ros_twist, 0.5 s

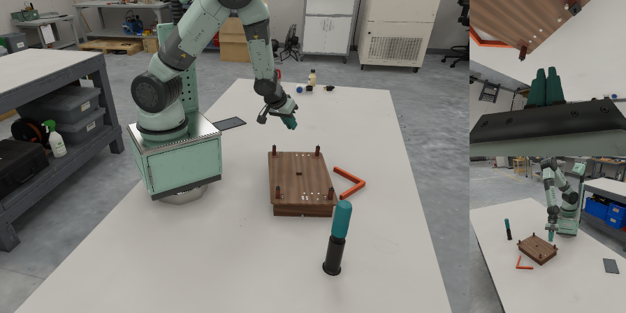R 83 414 188, -4 55 -83, -93 -32 -16, 6. Camera 920 -245 697, -76 39 -52, 46 89 -2

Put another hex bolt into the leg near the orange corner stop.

twist: {linear: {x: 0.136, y: 0.088, z: -0.087}, angular: {x: -0.57, y: -0.14, z: 0.60}}
gripper: {position: 0.000}
